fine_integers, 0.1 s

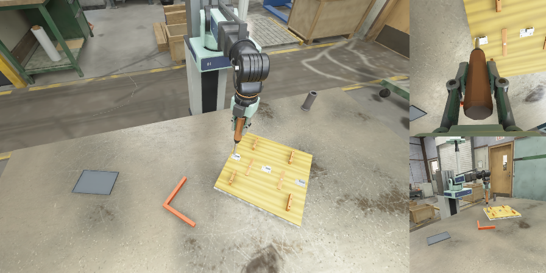R 640 -105 185, 2 -1 -100, 77 64 1, 27. Base. Camera 1029 -334 670, -61 16 -77, 26 96 -1
63968,-10454,18477,13264,28203,-27,2717,0,0,0

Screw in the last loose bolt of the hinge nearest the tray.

64250,-10468,18277,13300,28274,24,1028,0,2,1
